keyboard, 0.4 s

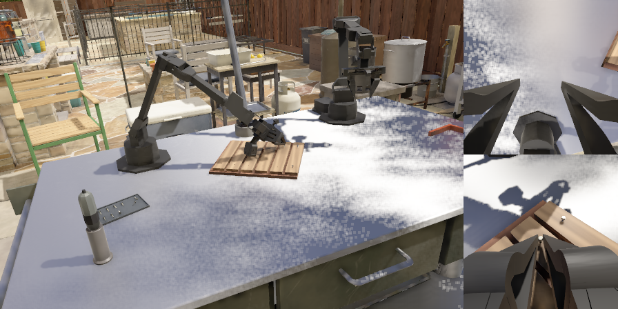R 156 536 1263, 64 67 37, 52 -1 -86, 6. L 466 383 1310, -1 100 -9, -100 0 7, 54. Camera 574, -3 41 91, 100 8 0

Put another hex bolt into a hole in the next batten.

R> d1 z15
